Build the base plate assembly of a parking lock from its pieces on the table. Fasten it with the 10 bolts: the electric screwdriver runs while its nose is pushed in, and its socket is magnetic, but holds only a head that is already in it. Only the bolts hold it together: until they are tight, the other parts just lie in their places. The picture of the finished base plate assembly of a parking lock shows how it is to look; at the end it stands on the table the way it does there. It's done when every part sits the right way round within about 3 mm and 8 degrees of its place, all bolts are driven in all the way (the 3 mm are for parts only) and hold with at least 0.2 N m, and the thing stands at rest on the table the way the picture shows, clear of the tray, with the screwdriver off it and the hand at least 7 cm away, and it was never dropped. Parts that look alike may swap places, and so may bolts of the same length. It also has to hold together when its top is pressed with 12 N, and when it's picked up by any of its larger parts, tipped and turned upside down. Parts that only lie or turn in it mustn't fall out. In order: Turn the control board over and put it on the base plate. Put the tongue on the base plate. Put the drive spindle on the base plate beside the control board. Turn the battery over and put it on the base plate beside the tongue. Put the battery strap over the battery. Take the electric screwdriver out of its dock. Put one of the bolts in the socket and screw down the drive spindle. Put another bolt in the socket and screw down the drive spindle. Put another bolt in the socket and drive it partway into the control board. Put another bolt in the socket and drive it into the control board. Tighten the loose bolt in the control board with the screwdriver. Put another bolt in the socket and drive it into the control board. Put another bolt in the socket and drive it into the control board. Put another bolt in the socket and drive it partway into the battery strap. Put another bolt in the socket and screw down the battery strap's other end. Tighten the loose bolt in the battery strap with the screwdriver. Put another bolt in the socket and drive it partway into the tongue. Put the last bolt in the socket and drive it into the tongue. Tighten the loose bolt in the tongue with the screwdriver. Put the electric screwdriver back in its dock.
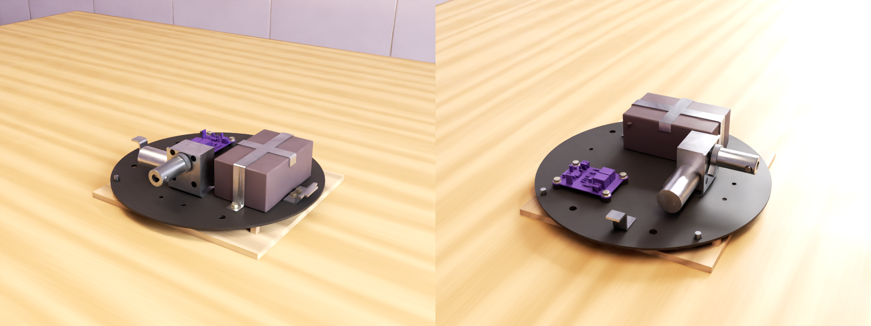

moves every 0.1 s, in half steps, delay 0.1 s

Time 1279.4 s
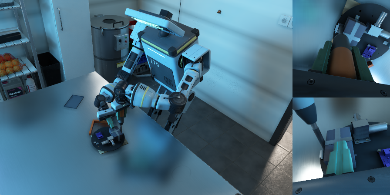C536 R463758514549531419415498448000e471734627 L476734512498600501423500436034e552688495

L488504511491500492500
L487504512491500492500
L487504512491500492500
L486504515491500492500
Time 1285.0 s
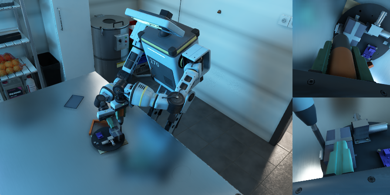C536 R463758514549531419415498448000e471734627 L476734513500600499423499436034e550689496

hold
hold
hold
hold
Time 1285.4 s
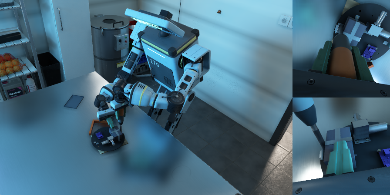C536 R463758514549531419415498448000e471734627 L476734513500600499423499436034e550688496

hold
hold
hold
hold
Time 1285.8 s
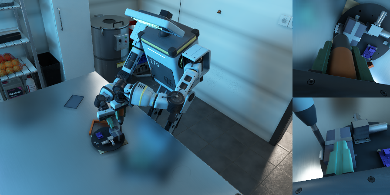C536 R463758514549531419415498448000e471734627 L476734513500600499423499436034e550688496

hold
hold
hold
hold
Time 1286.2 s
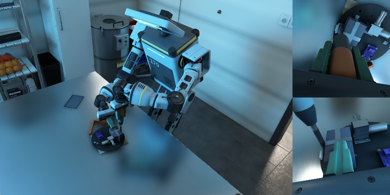C536 R463758514549531419415498448000e471734627 L476734513500600499423499436034e550688496

hold
hold
hold
hold
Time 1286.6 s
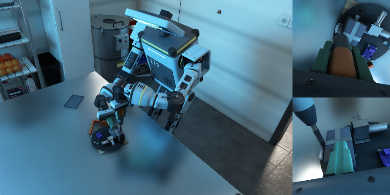C536 R463758514549531419415498448000e471734627 L476734513500600499423499436034e550688496

hold
hold
hold
hold
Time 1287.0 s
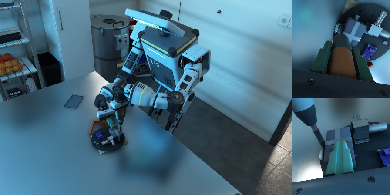C536 R463758514549531419415498448000e471734627 L476734513500600499423499436034e550688496

hold
hold
hold
hold
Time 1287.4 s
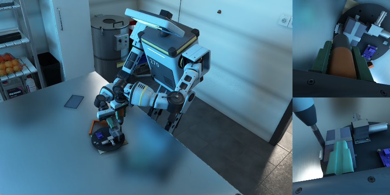C536 R463758514549531419415498448000e471734627 L476734513500600499423499436034e550688496

hold
hold
hold
hold
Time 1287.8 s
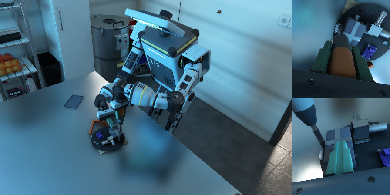C536 R463758514549531419415498448000e471734627 L476734513500600499423499436034e550688496

hold
hold
hold
hold
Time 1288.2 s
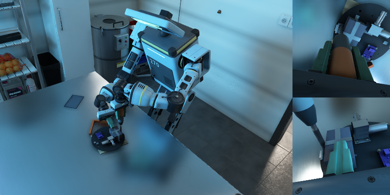C536 R463758514549531419415498448000e471734627 L476734513500600499423499436034e550688496

hold
hold
hold
hold
hold
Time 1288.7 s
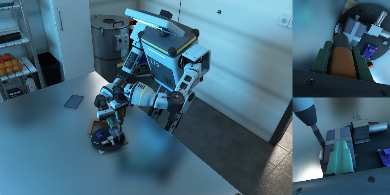C536 R463758514549531419415498448000e471734627 L476734513500600499423499436034e550688496

hold
hold
hold
hold
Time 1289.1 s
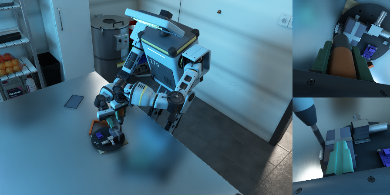C536 R463758514549531419415498448000e471734627 L476734513500600499423499436034e550688496

hold
hold
hold
L498502497
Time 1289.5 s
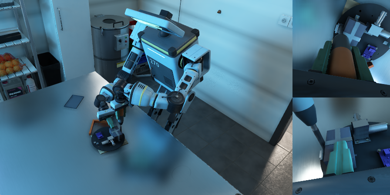C536 R463758514549531419415498448000e471734627 L476734513500600499423499436034e550688496

L498500497
L498498497
L496496495
L496492495
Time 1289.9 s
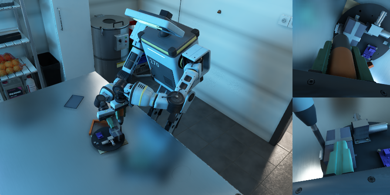C536 R463758514549531419415498448000e471734627 L476734513500600499423499436034e550688496

L498490497
L498486497
L496484495
L496482495
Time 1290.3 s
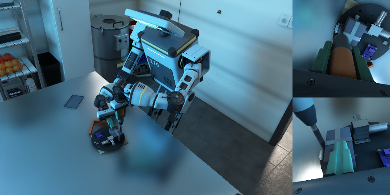C536 R463758514549531419415498448000e471734627 L476734513500600499423499436034e550688496

L498480497
L498476497
L498474497
L498500497
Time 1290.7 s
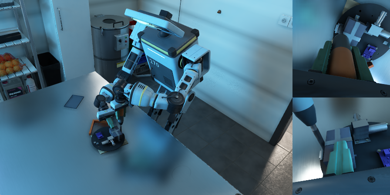C536 R463758514549531419415498448000e471734627 L476734513500600499423499436034e550688496

hold
hold
hold
hold
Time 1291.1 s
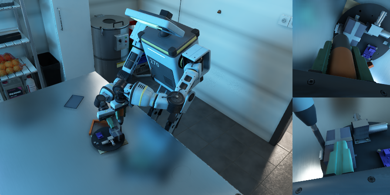C536 R463758514549531419415498448000e471734627 L476734513500600499423499436034e550688496

hold
hold
hold
hold
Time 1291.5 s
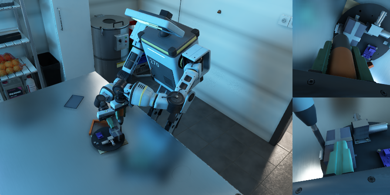C536 R463758514549531419415498448000e471734627 L476734513500600499423500436034e550688496

hold
hold
hold
hold
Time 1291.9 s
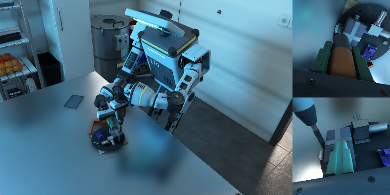C536 R463758514549531419415498448000e471734627 L476734513500600499423500436034e550688496

hold
hold
hold
hold
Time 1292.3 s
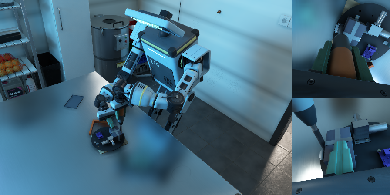C536 R463758514549531419415498448000e471734627 L476734513500600499423499436034e550688496

hold
hold
hold
hold
